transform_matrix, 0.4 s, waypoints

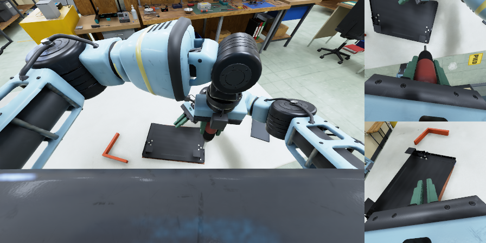R 487 26 838, -41 73 -56, 88 48 -1, 9. L 334 -85 1045, -2 0 -100, -12 -99 0, 36. Base. Head 0 56. Camera 151 0 1364, 56 0 -83, 0 -100 0
right matrix: -0.258 0.877 -0.406 0.487 0.492 0.481 0.726 0.026 0.832 -0.012 -0.555 0.838; gripper: 0.009
left matrix: 0.993 -0.118 -0.016 0.334 -0.118 -0.993 0.000 -0.085 -0.016 0.002 -1.000 1.045; gripper: 0.036
base: 0.000 0.000 0.000
head: -0.002 0.978

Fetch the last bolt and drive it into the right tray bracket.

right matrix: -0.212 0.926 -0.313 0.497 0.648 0.373 0.664 -0.057 0.732 -0.062 -0.679 0.835; gripper: 0.010
left matrix: 0.993 -0.115 -0.016 0.383 -0.115 -0.993 0.001 -0.036 -0.016 0.001 -1.000 1.069; gripper: 0.000
